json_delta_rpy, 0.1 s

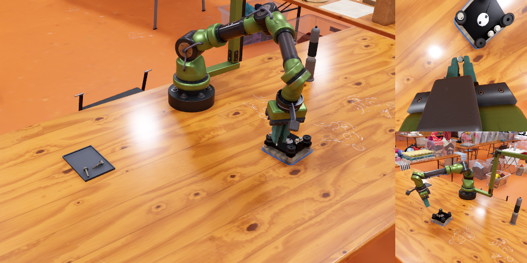R 471 -34 111, -22 10 -97, 42 91 0, 14. Camera 1199 -852 815, -68 50 -54, 59 81 1

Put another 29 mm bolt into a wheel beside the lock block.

{"arm": {"position": {"x": 2.4, "y": 17.8, "z": -5.0}, "rotation": {"roll": 0.9, "pitch": 1.8, "yaw": 0.7}, "grip": 0.00}}
